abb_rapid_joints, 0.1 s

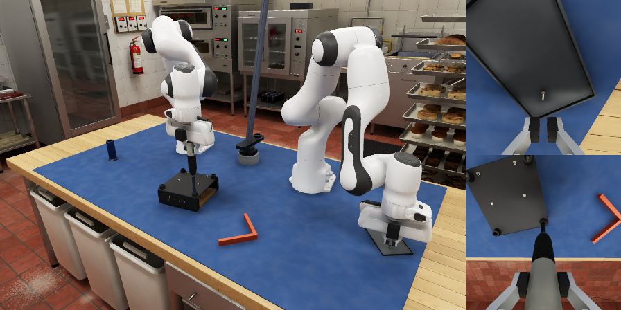R joints 14 21 37 106 -15 58 -123, 489 97 263, 1 -1 -100, 0 100 -1, 30. L joints -45 22 -10 143 14 16 -58, 305 752 41, 0 0 -100, -17 99 0, 8. Camera 1257 891 717, -72 -57 -40, -61 79 -3
T_ROB_R: MoveAbsJ [13.8,20.8,36.7,105.8,-15.2,58.0,-123.2], vmax, fine, tool0;
T_ROB_R: g_MoveTo 30.0;
T_ROB_L: MoveAbsJ [-45.0,22.4,-10.3,142.7,13.8,15.7,-58.2], vmax, fine, tool0;
T_ROB_L: g_MoveTo 8.2;

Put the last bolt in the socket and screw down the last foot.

T_ROB_R: MoveAbsJ [13.9,21.1,36.5,106.1,-15.5,57.6,-122.9], vmax, fine, tool0;
T_ROB_R: g_MoveTo 0.0;
T_ROB_L: MoveAbsJ [-46.1,24.2,-9.6,143.0,15.9,13.6,-57.2], vmax, fine, tool0;
T_ROB_L: g_MoveTo 9.1;
